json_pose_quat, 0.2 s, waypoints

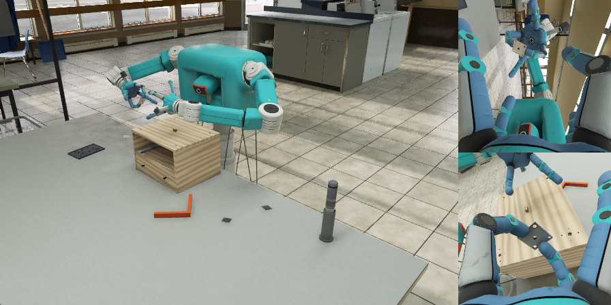R 445 -41 1059, 0 93 -36, 38 -33 -87, 21, tips 0 -18 111, 86 0 116, 0 17 111, -86 0 116. L 445 82 1095, 0 -100 0, 71 0 70, 85, tips 0 50 124, 87 0 116, 0 -49 124, -86 0 116. Base. Camera 1349 1373 1588, -64 -63 -43, -70 71 0
{"right": {"position": [0.445, -0.041, 1.059], "rotation": [0.556, -0.809, -0.158, -0.108], "gripper": 0.021, "thumb": [0.000, -0.018, 0.111], "index": [0.086, 0.000, 0.116], "middle": [0.000, 0.017, 0.111], "ring": [-0.086, 0.000, 0.116]}, "left": {"position": [0.445, 0.082, 1.095], "rotation": [0.651, 0.653, 0.272, -0.275], "gripper": 0.085, "thumb": [0.000, 0.050, 0.124], "index": [0.087, 0.000, 0.116], "middle": [0.000, -0.049, 0.124], "ring": [-0.086, 0.000, 0.116]}, "base": [0.000, 0.000, 0.000]}

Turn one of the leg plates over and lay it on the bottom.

{"right": {"position": [0.444, -0.024, 1.071], "rotation": [0.583, -0.778, -0.187, -0.142], "gripper": 0.007, "thumb": [0.000, -0.016, 0.109], "middle": [0.000, 0.014, 0.110]}, "left": {"gripper": 0.079, "thumb": [0.000, 0.047, 0.123], "index": [0.091, 0.000, 0.112], "middle": [0.000, -0.045, 0.123]}}
